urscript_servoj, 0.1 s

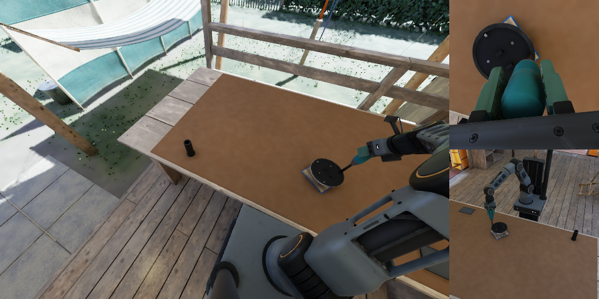R joints 26 24 97 22 49 114, 535 -176 237, 31 16 -94, 45 -90 -1, 37. Torso joints 480. Base. Head 25 56. Camera 3 197 736, 51 24 -83, 42 -91 0
servoj([0.4594, 0.4148, 1.6990, 0.3794, 0.8479, 1.9937])
rq_move(153)
set_torso([0.480])
set_base([0.000, 0.000, 0.0000])
set_head([0.4366, 0.9768])

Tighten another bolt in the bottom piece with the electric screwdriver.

servoj([0.4583, 0.4237, 1.7056, 0.3826, 0.8320, 1.9973])
rq_move(180)
set_base([0.000, 0.000, 0.0003])
